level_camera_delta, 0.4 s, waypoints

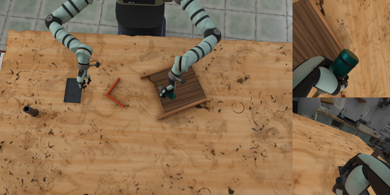R -324 1395 429, 23 93 -27, -62 -7 -78, 1, tips 15 29 90, 15 50 91, 6 36 62. L 87 1297 343, -75 23 -63, -34 -94 6, 0, tips 12 -35 102, 20 -43 103, 4 -38 100. Base. Camera 1466, 1 97 25, 100 -1 0

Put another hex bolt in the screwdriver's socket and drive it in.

R403533475532522522501t500500500i500500500m500500500 L604490502474545497501t495484492i498506497m499512489 B500500500
